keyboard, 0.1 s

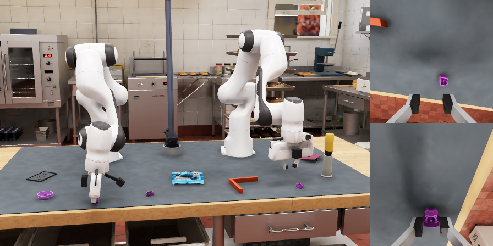R -341 587 1447, -13 99 -3, 18 0 -98, 25. L 445 518 1634, 1 100 0, 93 -1 36, 34. Camera 612, 0 20 98, 100 0 0

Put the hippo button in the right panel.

R> x25 L> d11 f7 s3
